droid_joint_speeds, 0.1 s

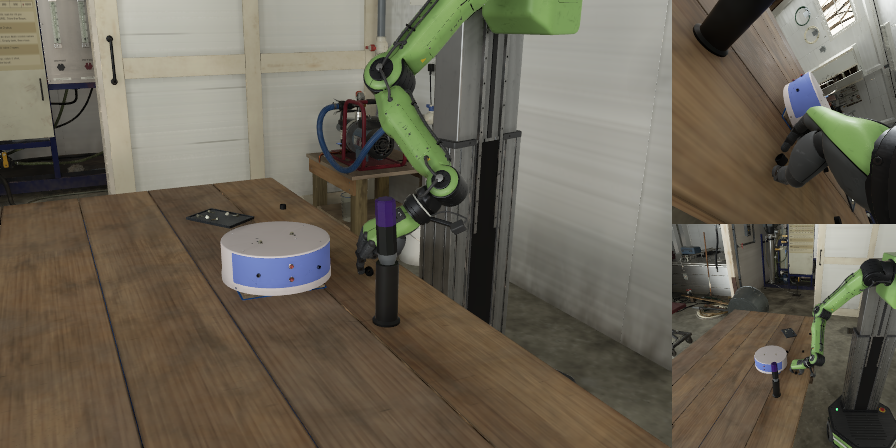R joints -29 37 82 -87 106, 86 -523 17, -41 -2 -91, -24 -96 13, 13, tips 15 28 124, 15 70 125, 6 43 74, -10 40 66. Torso joints 839. Base. Camera 1013 -1339 508, -75 59 -31, 62 79 -1

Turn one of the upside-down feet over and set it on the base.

[0.31, -0.05, -0.32, -0.23, -0.51, 0.80, 0.000, 0.000, 0.000, 0.000, 0.000, 0.000, 0.000, 0.000, 0.000, 0.000, 0.000, 0.000, 0.000, 0.000, 0.000, 0.00]
